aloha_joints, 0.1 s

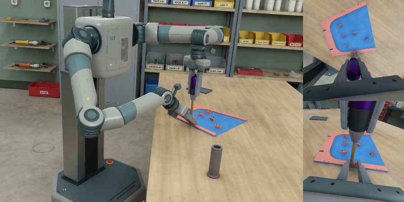R joints 46 34 -64 117 -122 51 -1, 550 46 28, 25 75 -61, 95 -31 0, 28. L joints 94 24 -86 108 -86 94 -23, 543 51 168, 0 0 -100, 95 -31 0, 34. Torso joints 621. Base. Camera 1167 -1331 632, -50 80 -33, 84 54 6
[1.635, 0.416, -1.508, 1.888, -1.493, 1.637, -0.410, 0.26, 0.801, 0.585, -1.119, 2.038, -2.137, 0.893, -0.020, 0.22, 0.621, 0.000, 0.000, 0.000]

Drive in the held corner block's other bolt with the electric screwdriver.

[1.629, 0.417, -1.512, 1.889, -1.500, 1.633, -0.411, 0.00, 0.802, 0.583, -1.121, 2.035, -2.137, 0.894, -0.022, 0.00, 0.621, 0.000, 0.000, 0.000]
